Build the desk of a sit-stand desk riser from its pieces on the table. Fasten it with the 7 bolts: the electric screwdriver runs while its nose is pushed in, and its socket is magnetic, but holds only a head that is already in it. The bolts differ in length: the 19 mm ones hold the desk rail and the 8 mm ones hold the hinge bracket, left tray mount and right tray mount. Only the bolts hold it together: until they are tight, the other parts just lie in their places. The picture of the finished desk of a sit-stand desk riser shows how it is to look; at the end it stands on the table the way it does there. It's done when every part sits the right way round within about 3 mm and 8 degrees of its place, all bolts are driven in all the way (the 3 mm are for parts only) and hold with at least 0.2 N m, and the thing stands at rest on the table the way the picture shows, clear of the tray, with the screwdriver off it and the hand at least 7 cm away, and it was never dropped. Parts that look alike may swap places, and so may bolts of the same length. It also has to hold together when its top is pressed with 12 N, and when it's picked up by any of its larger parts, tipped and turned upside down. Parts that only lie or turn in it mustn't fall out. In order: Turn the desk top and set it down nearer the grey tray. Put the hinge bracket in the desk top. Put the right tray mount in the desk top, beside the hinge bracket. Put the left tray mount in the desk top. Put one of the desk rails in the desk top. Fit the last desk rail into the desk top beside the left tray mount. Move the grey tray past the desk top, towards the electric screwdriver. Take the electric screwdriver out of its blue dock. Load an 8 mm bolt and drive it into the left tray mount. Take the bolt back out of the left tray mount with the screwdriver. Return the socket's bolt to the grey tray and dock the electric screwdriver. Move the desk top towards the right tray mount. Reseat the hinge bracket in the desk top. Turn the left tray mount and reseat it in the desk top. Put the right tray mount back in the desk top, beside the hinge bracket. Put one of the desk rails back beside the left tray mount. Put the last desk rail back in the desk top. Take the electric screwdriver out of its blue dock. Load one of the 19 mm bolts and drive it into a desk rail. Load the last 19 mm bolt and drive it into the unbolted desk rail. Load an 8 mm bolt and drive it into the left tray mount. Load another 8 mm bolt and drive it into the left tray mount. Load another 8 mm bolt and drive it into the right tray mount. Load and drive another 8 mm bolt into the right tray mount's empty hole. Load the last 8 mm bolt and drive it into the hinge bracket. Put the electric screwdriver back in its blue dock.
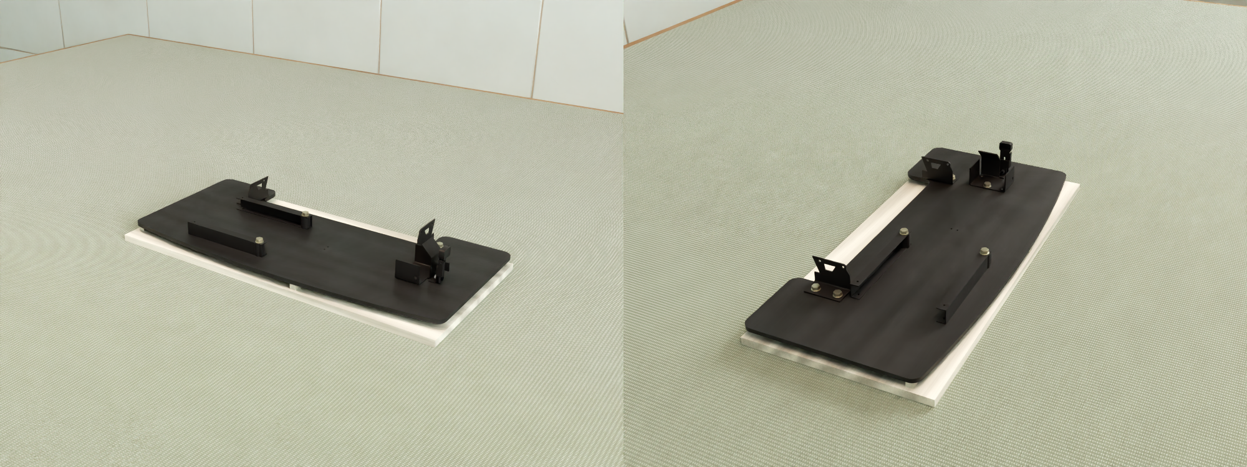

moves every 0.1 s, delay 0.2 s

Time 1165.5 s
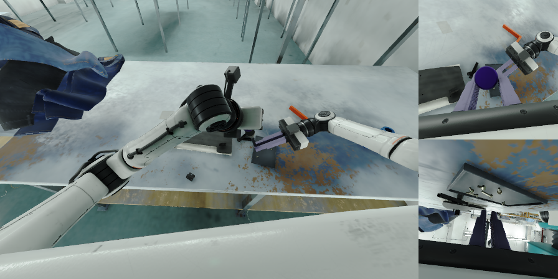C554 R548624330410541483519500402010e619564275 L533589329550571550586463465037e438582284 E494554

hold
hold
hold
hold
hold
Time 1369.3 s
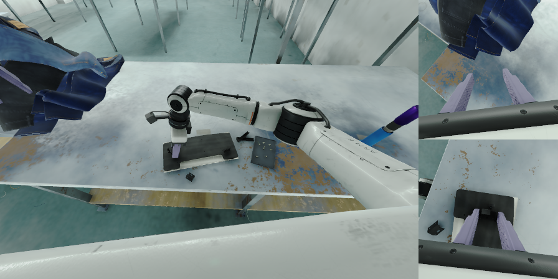C554 R463629329474596496481499598041e551562306 L341572349470588536575499566066e372546259 E494554

R503489501
R503485501
R505478501
R507472501
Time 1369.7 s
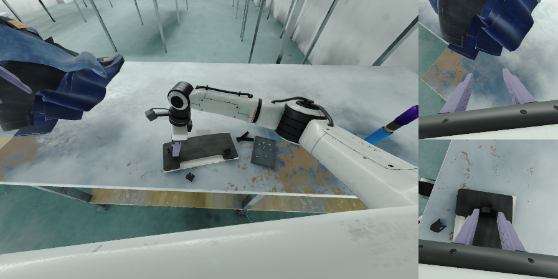C554 R464625329474596496481499598041e552561307 L341572349470588536575499566066e372546259 E494554

R506474501
R504481500
R502490500
hold
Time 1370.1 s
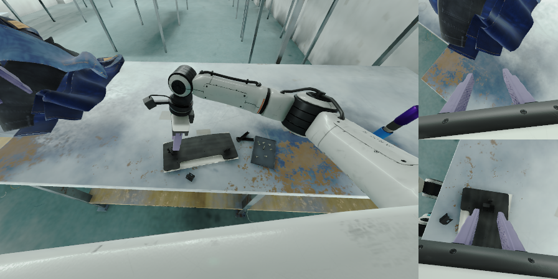C554 R466614330474596496481499598041e554557308 L341572349470588536575499566066e372546259 E494554

hold
hold
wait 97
R503500500500500499500
R512501500500499498500
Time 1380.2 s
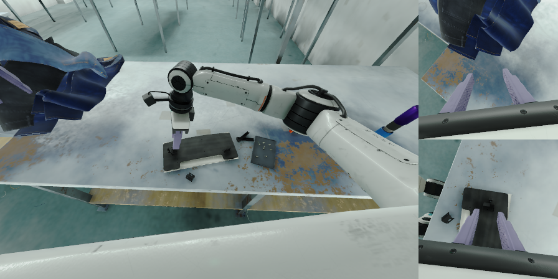C554 R467613330474596496481499598041e555556309 L341572349470588536575499566066e372546259 E494554

R524502500501497497504e517496502
R537504500502496495500
R544503499502496494500
R548503500501495493500
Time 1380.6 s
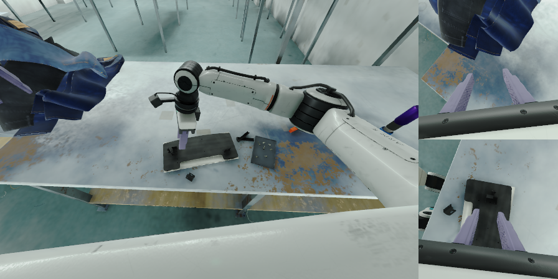C554 R474613330478597496478499597041e559555309 L341573349470588536575499566066e372546258 E494554

R549504501501495493500
R548504501502495493500
R548504499502494493500
R547503499501495493500
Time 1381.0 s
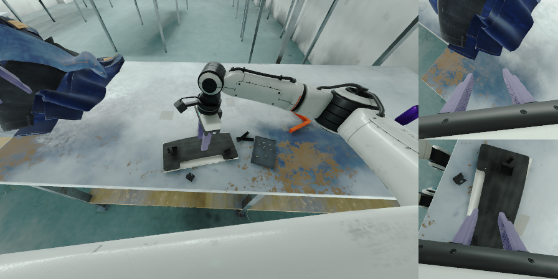C554 R495615330488599498471498596045e573554308 L341572349470588536575499566066e372546258 E494554

R543503500501496493503e527492493
R533502500501496495500
R522501500501497496500
R510502500
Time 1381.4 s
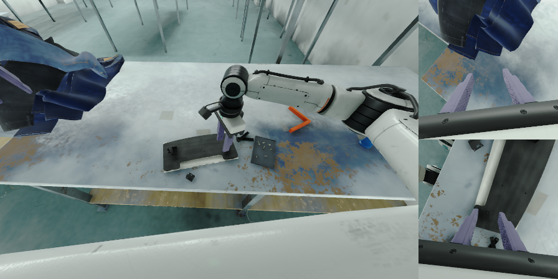C554 R515617329497600500464499593045e586552305 L341573349470588536575499566066e372547258 E494554

R502501500500500499495
hold
hold
hold
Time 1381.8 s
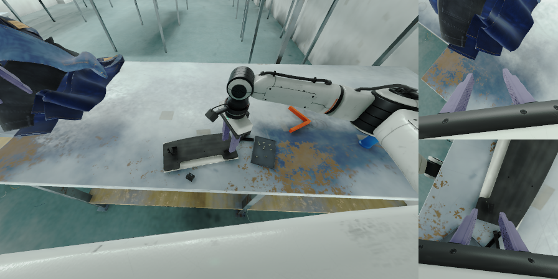C554 R519617329500600501462499592048e590551304 L341573349470588536575499566066e372546258 E494554

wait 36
R500502500500500500469
R501509500500501500500
R501516501
R501516501
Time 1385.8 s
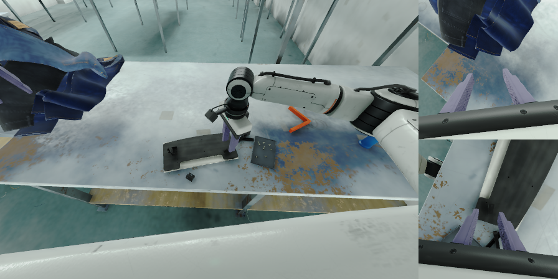C554 R519618329500600501462499592042e590551304 L341573349470588536575499566066e372547258 E494554

R500513501
R500510500
R500509500
R500509500
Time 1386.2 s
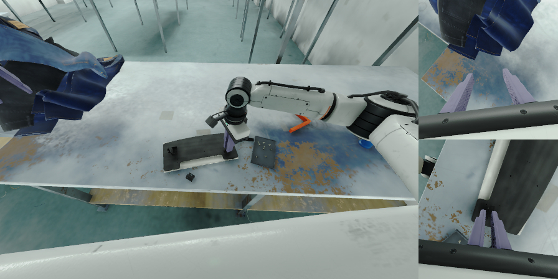C554 R519624329500600501463499593012e589555303 L341573349470588536575499566066e372547258 E494554

R500509499
R500508499
R500506499
hold
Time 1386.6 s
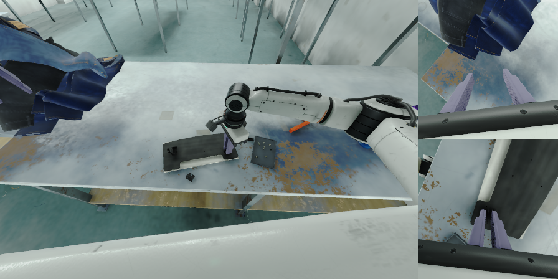C554 R519628329500600501463499593012e589556302 L341573349470588536575499566066e372546258 E494554

hold
R500500500500500500488
hold
hold
hold
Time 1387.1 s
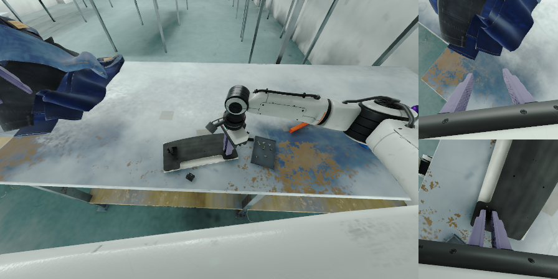C554 R519629329500600501463499593012e589557302 L341573349470588536575499566066e372547258 E494554

hold
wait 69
R500496500
R500487500
R500478500500503500500
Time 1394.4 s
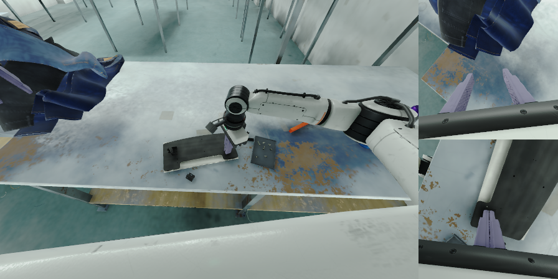C554 R519629329500600501463499593000e589557302 L341573349470588536575499566066e372546258 E494554

R499474500500511500500
R498478500500519500500
R496490499500526500500
R495500498499531500500e496501502
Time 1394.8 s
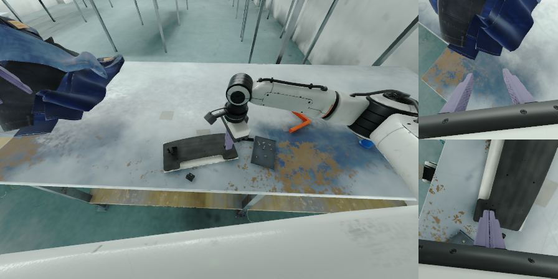C554 R519621329500600501470499595000e590554303 L341573349470588536575499566066e372547258 E494554

R496504499499533500500
R496503500500533500500
R496503499500532500500
R496504498500532500500
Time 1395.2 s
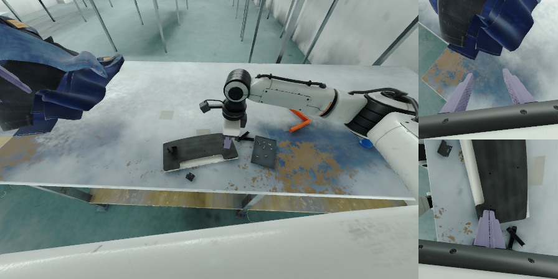C554 R517619329500600500520500598000e588554304 L341572349470588536575499566066e372546259 E494554

R496503498500533500500
R496503499500533500500
R496503499500533500500
R496503498500533500500
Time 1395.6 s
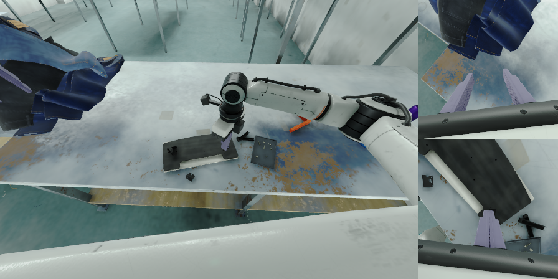C554 R515620328500600500565500576000e586557303 L341572349470588536575499566066e372546259 E494554

R496503499500532500500e496503500
R496503500500528500500
R497503499500521500500
R498502499500514500500
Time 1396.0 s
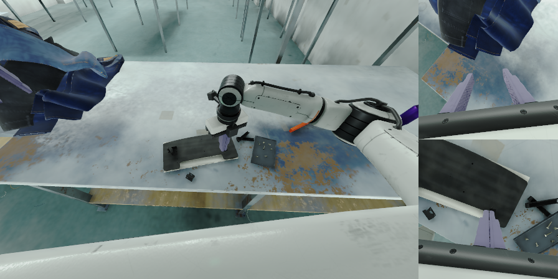C554 R514622328501600500593499536000e585560303 L341572349470588536575499566066e372546259 E494554

hold
hold
hold
hold
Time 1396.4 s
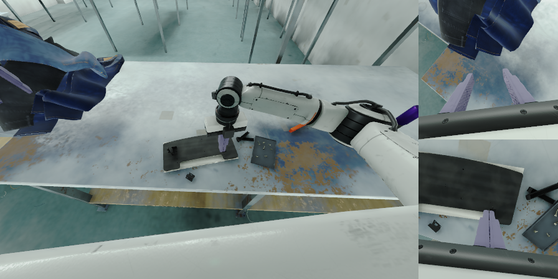C554 R513622327501600500598499520000e584561303 L341572349470588536575499566066e372546259 E494554

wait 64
R500503499500501500500
R501508499
R502512499
R502512499499500500500
R501510500
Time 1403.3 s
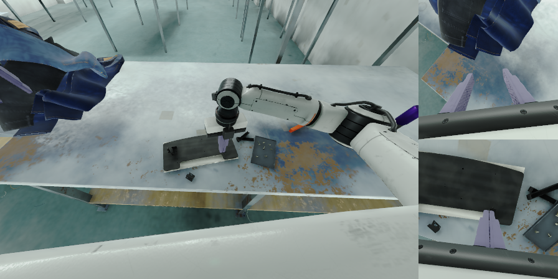C554 R513624327501600500598499519000e584562303 L341572349470588536575499566066e372546259 E494554

R500507501
R499504500
R499502500
R500501500
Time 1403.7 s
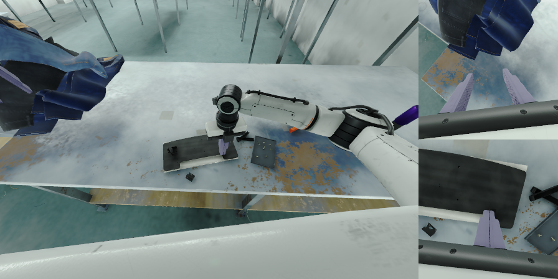C554 R514628327501600499598500519000e584563302 L341572349470588536575499566066e372546259 E494554

R500502500
hold
hold
hold
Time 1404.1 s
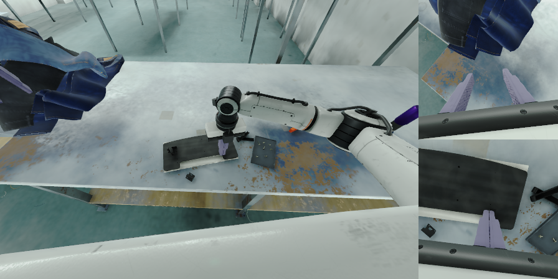C554 R513629327501600499598500519000e584564302 L341572349470588536575499566066e372546259 E494554

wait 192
R500500500
R500499501500501500500
hold
hold
R499500501
R499501501
R500501500500501500500
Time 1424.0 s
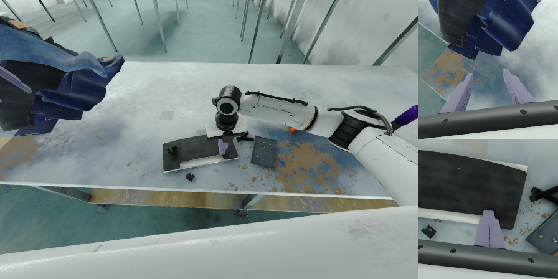C554 R513629327501600499598499518000e584564302 L341572349470588536575499566066e372546259 E494554

R501502500
R501501500500500500500
hold
hold
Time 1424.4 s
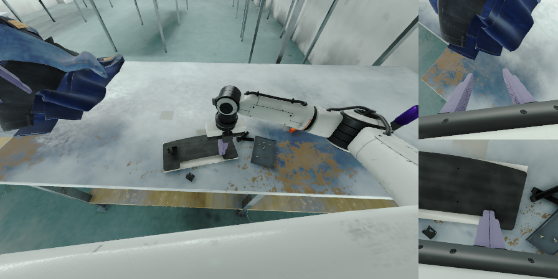C554 R513629327501600500598499518000e583564302 L341572349470588536575499566066e372546259 E494554

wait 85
R500500499
hold
hold
hold
R499500500500499500500
R499501500
hold
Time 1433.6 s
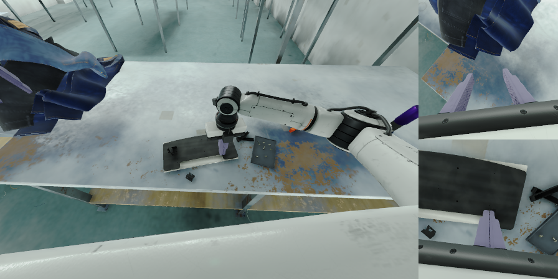C554 R513629327501600500598499518000e584564302 L341572349470588536575499566066e372546259 E494554

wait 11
R499501499500500500514
R499501499500500500509
hold
R500501500
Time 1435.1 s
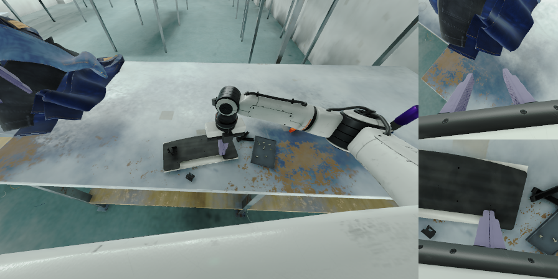C554 R513629327501600500598499519000e583564302 L341572349470588536575499566066e372546259 E494554

hold
hold
hold
R500497500
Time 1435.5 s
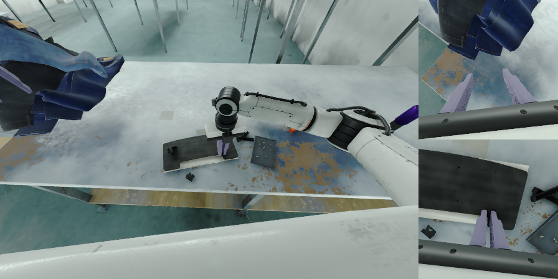C554 R513629327501600500598499519008e583564302 L341572349470588536575499566066e372546259 E494554

R500493500
R500489500
R500487500
R501480500
R501472500
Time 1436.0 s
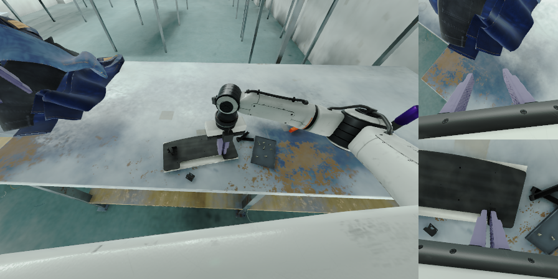C554 R513627327501600500598499519008e583563302 L341572349470588536575499566066e372546259 E494554

R500472501
R499479500
R499489500
R499497500
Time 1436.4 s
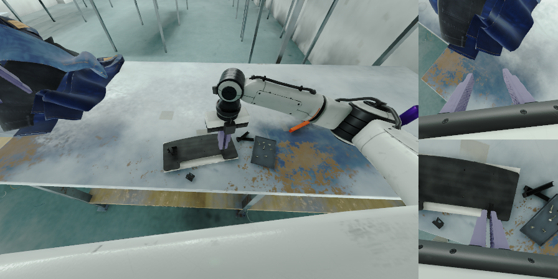C554 R513616327501600500598499519008e584559304 L341572349470588536575499566066e372546259 E494554

hold
hold
R501500500
hold
hold
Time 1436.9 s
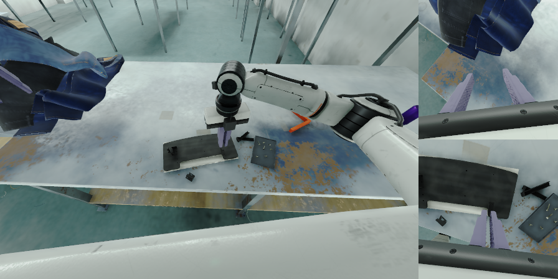C554 R513613327501600500598499519008e583558304 L341572349470588536575499566066e372546259 E494554

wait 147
R500500500500500500503
R498500499500496500500
R495501497500490500509e498496502
R491503494500482500500
R488504491500474501505
